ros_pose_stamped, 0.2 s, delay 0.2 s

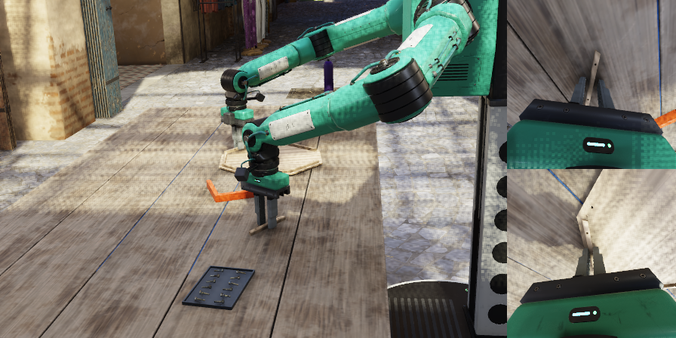R 656 -174 29, 0 0 -100, -79 61 0, 8. L 483 418 16, 0 0 -100, 83 -56 0, 24. Base. Camera 268 1773 589, 17 -94 -31, -99 -16 -5
right_pose: {position: {x: 0.6556, y: -0.1740, z: 0.0289}, orientation: {x: 0.442, y: -0.897, z: 0.000, w: 0.000}}
right_gripper: {position: 0.0077}
left_pose: {position: {x: 0.4827, y: 0.4179, z: 0.0156}, orientation: {x: 0.884, y: 0.468, z: 0.000, w: 0.001}}
left_gripper: {position: 0.0238}
base: {forward: 0.0000, left: 0.0000, turn_left: 0.000}

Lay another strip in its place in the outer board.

right_pose: {position: {x: 0.6549, y: -0.1735, z: 0.0244}, orientation: {x: 0.442, y: -0.897, z: 0.000, w: 0.000}}
right_gripper: {position: 0.0000}
left_pose: {position: {x: 0.4823, y: 0.4181, z: 0.0133}, orientation: {x: 0.884, y: 0.468, z: 0.000, w: 0.001}}
